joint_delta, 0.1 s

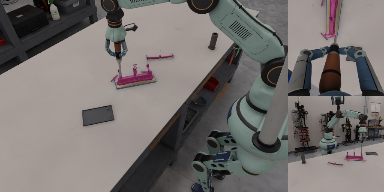R joints -17 41 57 -4 71 -101, 602 182 230, 2 -1 -100, -49 87 -2, 22, tips 0 -25 145, 15 7 144, -14 6 144. Torso joints 253. Base. Camera -13 787 836, 42 -55 -73, -80 -60 -1

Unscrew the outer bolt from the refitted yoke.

R503491515505491291486t499530483i477481481m523479480
